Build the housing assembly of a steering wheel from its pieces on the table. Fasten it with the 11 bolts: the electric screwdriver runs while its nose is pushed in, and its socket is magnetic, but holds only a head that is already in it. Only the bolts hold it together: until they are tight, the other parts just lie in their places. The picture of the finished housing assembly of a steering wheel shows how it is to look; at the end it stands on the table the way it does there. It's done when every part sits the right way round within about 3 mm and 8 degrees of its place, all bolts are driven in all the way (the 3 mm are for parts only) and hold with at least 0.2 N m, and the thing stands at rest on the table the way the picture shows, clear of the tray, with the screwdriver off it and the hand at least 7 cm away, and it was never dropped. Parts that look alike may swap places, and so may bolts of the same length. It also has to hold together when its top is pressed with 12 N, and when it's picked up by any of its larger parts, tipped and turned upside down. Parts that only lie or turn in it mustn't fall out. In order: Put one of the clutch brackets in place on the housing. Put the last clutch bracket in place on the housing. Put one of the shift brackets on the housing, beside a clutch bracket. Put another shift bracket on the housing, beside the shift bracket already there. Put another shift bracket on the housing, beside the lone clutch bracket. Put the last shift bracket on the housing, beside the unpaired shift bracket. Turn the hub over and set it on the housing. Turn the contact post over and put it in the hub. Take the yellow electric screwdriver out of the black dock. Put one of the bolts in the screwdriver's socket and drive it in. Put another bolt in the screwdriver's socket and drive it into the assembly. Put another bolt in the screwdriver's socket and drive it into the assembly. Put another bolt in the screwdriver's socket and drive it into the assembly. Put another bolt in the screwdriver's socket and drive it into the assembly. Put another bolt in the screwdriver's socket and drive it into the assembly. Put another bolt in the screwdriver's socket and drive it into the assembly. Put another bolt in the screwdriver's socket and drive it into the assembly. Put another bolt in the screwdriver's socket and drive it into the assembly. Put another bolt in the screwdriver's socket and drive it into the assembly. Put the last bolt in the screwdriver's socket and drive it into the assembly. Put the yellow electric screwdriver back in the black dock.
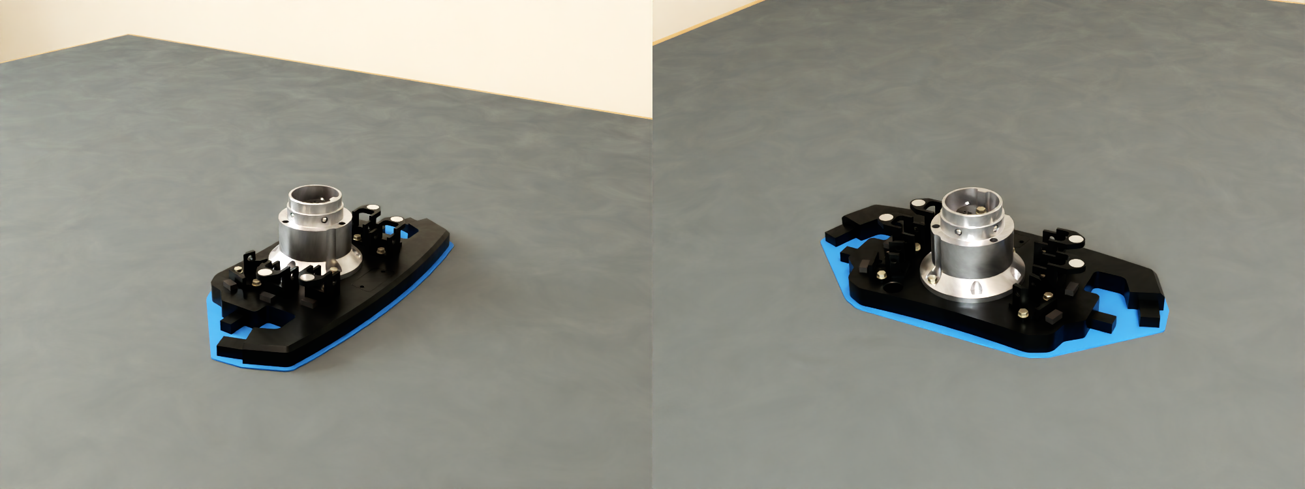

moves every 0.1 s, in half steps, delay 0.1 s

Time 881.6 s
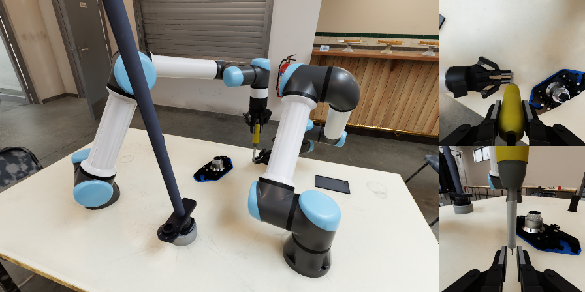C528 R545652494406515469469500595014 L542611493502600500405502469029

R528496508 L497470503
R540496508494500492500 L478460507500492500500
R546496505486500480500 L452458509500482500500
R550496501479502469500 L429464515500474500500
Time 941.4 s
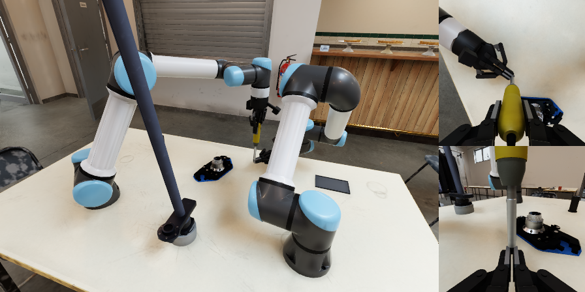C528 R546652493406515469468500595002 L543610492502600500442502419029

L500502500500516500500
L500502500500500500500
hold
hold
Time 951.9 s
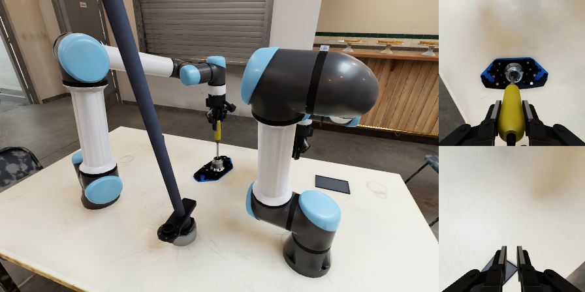C528 R584630470500600500468500595014 L498610498503600500437501422029

hold
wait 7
L498498499
hold
hold
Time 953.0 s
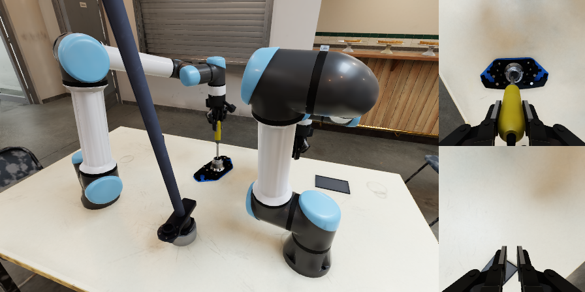C528 R584630470500600500468500595014 L498610498503600500437501422029

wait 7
L500500500
L500502500
L500502500
L500502500
L500502500
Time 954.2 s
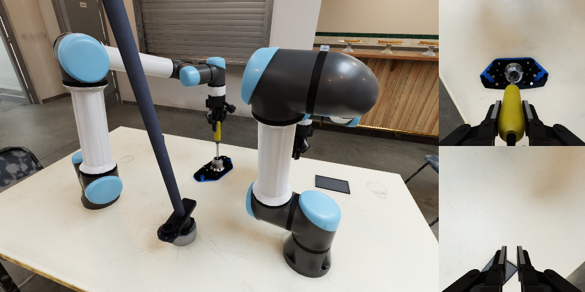C528 R584630470500600500468500595014 L498611498503600500437502422029

L500504500
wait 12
L500500500
L500494500
L500492500
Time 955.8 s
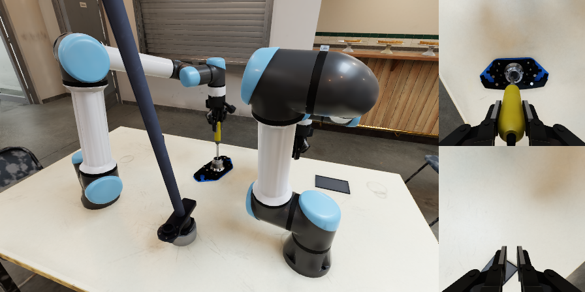C528 R584630470500600500468500595014 L498611498503600500437501422029

hold
hold
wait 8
L500500500
L500502500
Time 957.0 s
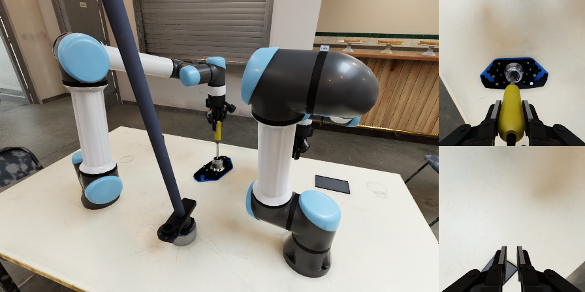C528 R584630470500600500468500595014 L498610498503600500437501422029

L500502500
L500502500
L500502500
L498502499
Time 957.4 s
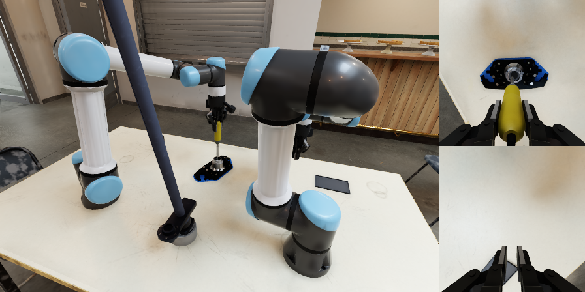C528 R584630470500600500468500595014 L498611498503600500437501422029

hold
L500502500
hold
hold
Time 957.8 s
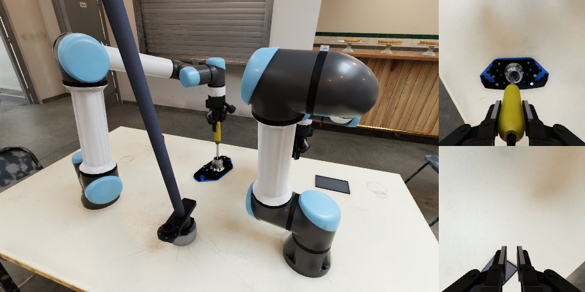C528 R584630470500600500468500595014 L498611498503600500437502422029

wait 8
L501498498
L500492497
hold
L500494500
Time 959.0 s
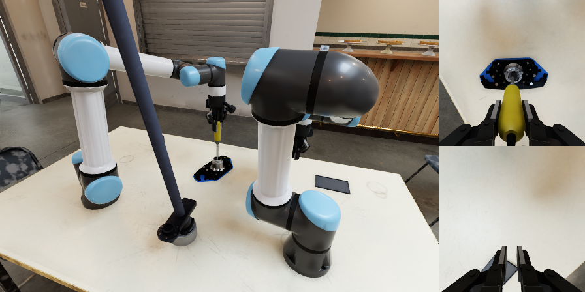C528 R584630470500600500468500595014 L498610498503600500437501422029

L503496500
hold
L500498500
hold
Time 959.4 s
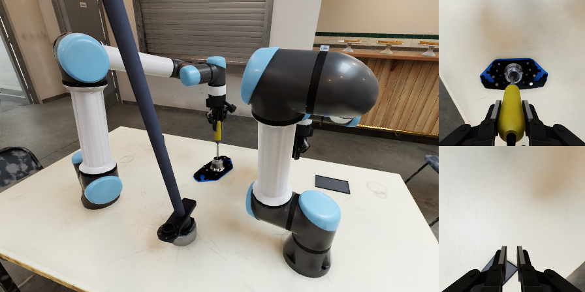C528 R584630470500600500468500595014 L498610498503600500437501422029

hold
hold
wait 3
L500500503
hold
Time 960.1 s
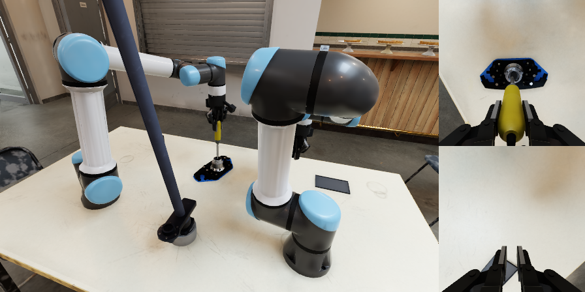C528 R584630470500600500468500595014 L498610498503600500437502422029

hold
hold
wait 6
L500500500
L500502500
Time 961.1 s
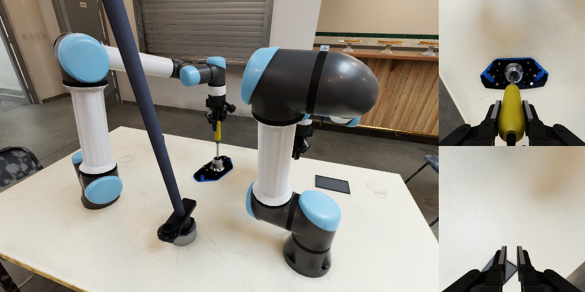C528 R584630470500600500468500595014 L498610498503600500437501422029

L500502500
L500502500
L500504500
hold
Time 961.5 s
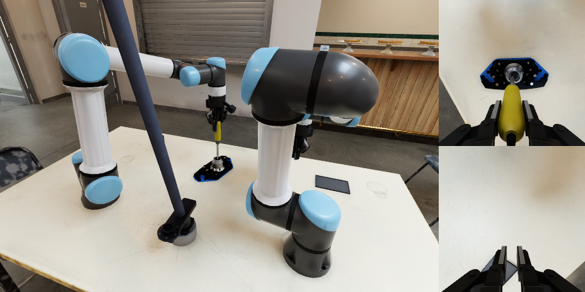C528 R584630470500600500468500595014 L498611498503600500437502422029

L500502500
hold
L500502500
hold
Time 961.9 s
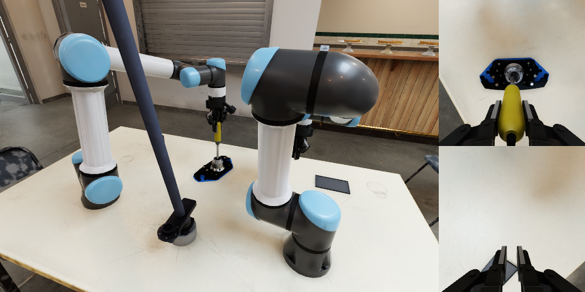C528 R584630470500600500468500595014 L498612498503600500437501422029

hold
hold
hold
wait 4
L500500500
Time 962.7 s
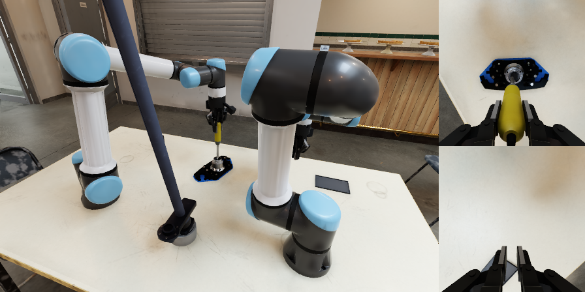C528 R584630470500600500468500595014 L498612498503600500437501422029

L500504500
L500508500
L500510500
L500510500
hold
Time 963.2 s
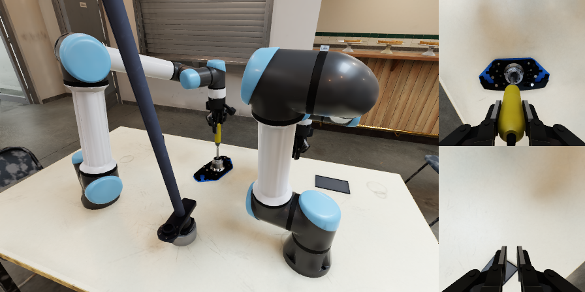C528 R584630470500600500468500595014 L498613498502600500437501422029

hold
L500506500
hold
hold
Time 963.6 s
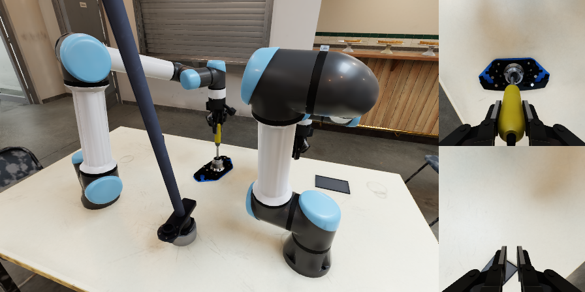C528 R584630470500600500468500595014 L498614498502600500437501422029

hold
hold
L500508500
L500510500
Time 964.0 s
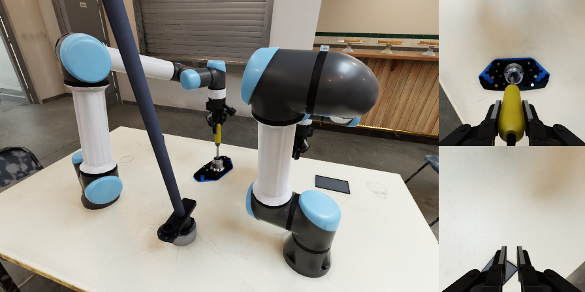C528 R584630470500600500468500595014 L498614498502600500437501422029

hold
L500508500
hold
L500510500
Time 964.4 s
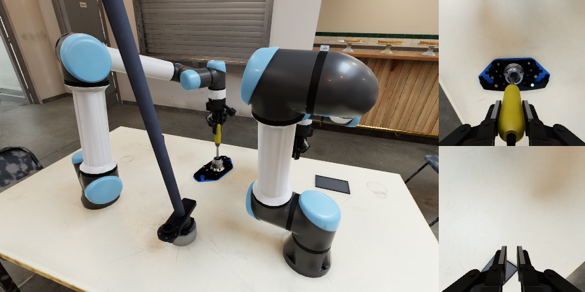C528 R584630470500600500468500595014 L498614498502600500437501422029

hold
hold
hold
hold
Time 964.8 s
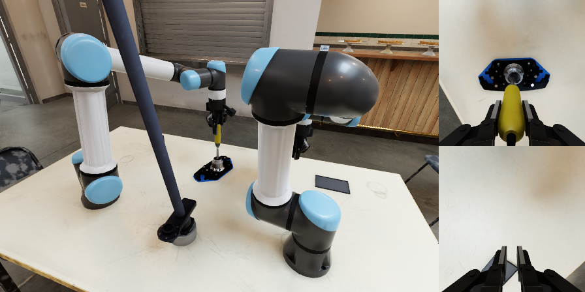C528 R584630470500600500468500595014 L498614498502600500437501422029

L500510500
hold
hold
hold
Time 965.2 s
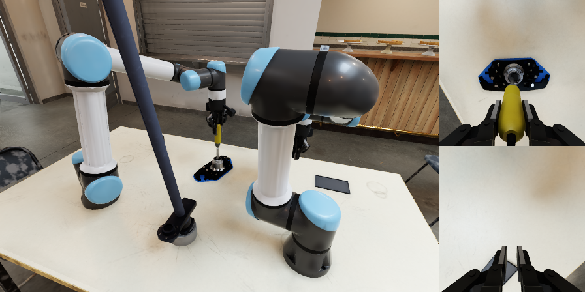C528 R584630470500600500468500595014 L498615498502600500437501422029

hold
L500510500
hold
hold
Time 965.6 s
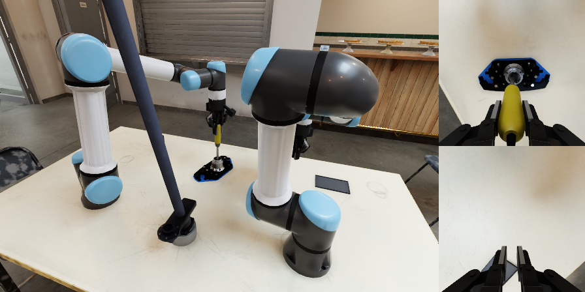C528 R584630470500600500468500595014 L498615498502600499437501422029

hold
hold
L500510500
hold
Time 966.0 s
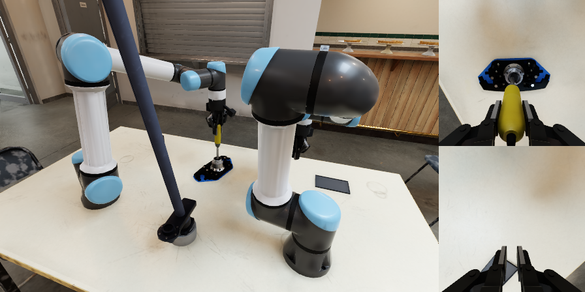C528 R584630470500600500468500595014 L498615498502600500437501422029

hold
hold
hold
hold
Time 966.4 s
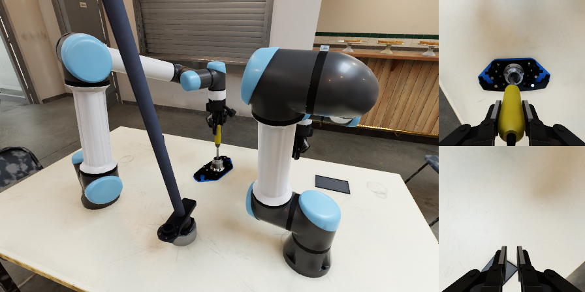C528 R584630470500600500468500595014 L498615498502600499437501422029

L500510500
hold
hold
hold
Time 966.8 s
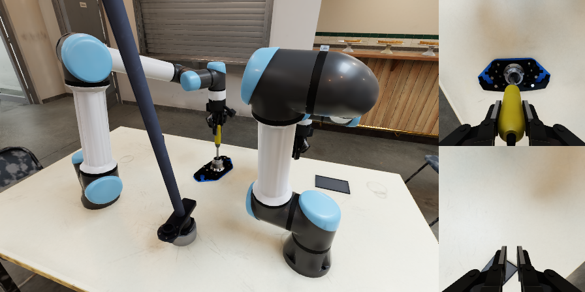C528 R584630470500600500468500595014 L498615498502600499437501422029

hold
L500510500
hold
hold
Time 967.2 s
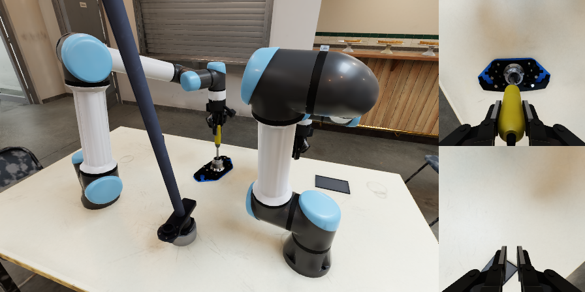C528 R584630470500600500468500595014 L498615498502600499437501422029

hold
hold
hold
L500510500
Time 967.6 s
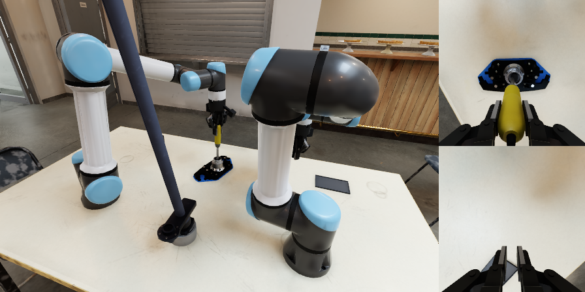C528 R584630470500600500468500595014 L498616498502600499438501422029

hold
hold
hold
hold
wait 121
